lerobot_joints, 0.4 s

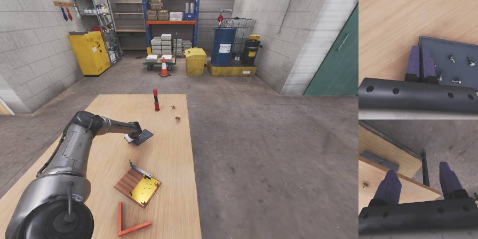R joints 109 54 -111 119 97 -80 -133, 453 -249 279, 1 0 -100, 26 -96 0, 66. L joints 42 85 -89 62 72 -47 -73, 250 843 23, -16 47 -87, 94 35 2, 3. Torso joints 332. Base. Head 61 38. Camera 203 76 735, 39 69 -61, 87 -48 0
{"right_j1.pos": 109.4, "right_j2.pos": 54.1, "right_j3.pos": -110.6, "right_j4.pos": 119.2, "right_j5.pos": 97.5, "right_j6.pos": -80.4, "right_j7.pos": -132.9, "right_grip.pos": 70, "left_j1.pos": 41.5, "left_j2.pos": 85.4, "left_j3.pos": -89.1, "left_j4.pos": 62.3, "left_j5.pos": 72.2, "left_j6.pos": -47.3, "left_j7.pos": -73.2, "left_grip.pos": 3, "t1.pos": 332.1, "forward.pos": 0.0, "left.pos": 0.0, "turn_left.pos": 0.0, "pan.pos": 61.0, "tilt.pos": 37.6}

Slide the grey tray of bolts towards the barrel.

{"right_j1.pos": 109.5, "right_j2.pos": 54.3, "right_j3.pos": -110.6, "right_j4.pos": 119.4, "right_j5.pos": 97.4, "right_j6.pos": -80.5, "right_j7.pos": -132.7, "right_grip.pos": 70, "left_j1.pos": 38.6, "left_j2.pos": 89.9, "left_j3.pos": -90.9, "left_j4.pos": 70.1, "left_j5.pos": 70.0, "left_j6.pos": -45.3, "left_j7.pos": -67.2, "left_grip.pos": 0, "t1.pos": 332.1, "forward.pos": -0.1, "left.pos": 0.0, "turn_left.pos": 0.0, "pan.pos": 61.0, "tilt.pos": 37.6}
